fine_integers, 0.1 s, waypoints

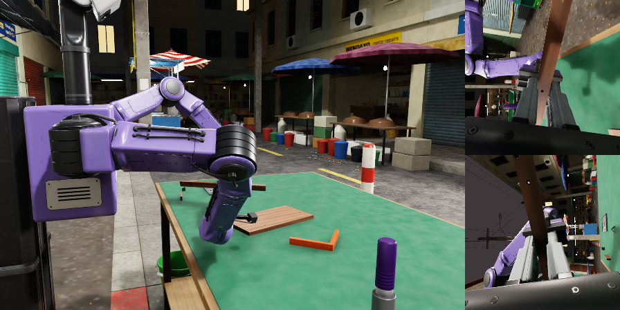R 477 83 929, 48 82 31, 15 27 -95, 18. L 454 116 934, -49 -82 -30, 15 26 -95, 18. Base. Camera 147 -970 1203, 30 94 -15, 95 -30 0
47717,8254,92872,-12278,3329,-4562,1776,45406,11647,93438,-6062,-22280,16255,1788,0,0,0

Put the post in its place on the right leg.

47730,8177,92900,-12256,3378,-4452,3476,45367,11673,93385,-6043,-22324,16192,0,0,0,0
